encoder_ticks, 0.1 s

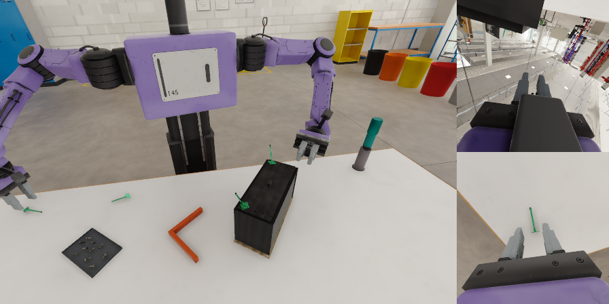R joints 83 135 61 106 -77 -65 106, 110 -627 813, 0 0 -100, 89 -46 0, 40. L joints 81 92 56 122 61 -46 29, 448 242 993, 67 -74 6, 74 66 -7, 20. Torso joints 788. Base. Camera 824 -102 1334, -79 25 -56, 33 94 -4
2990,3586,2740,3258,1167,1303,3259,40,2969,3095,2691,3431,2738,1519,2383,20,788,0,0,2048

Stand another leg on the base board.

2997,3578,2727,3248,1161,1312,3257,29,2969,3095,2691,3431,2738,1520,2383,20,788,0,0,2048
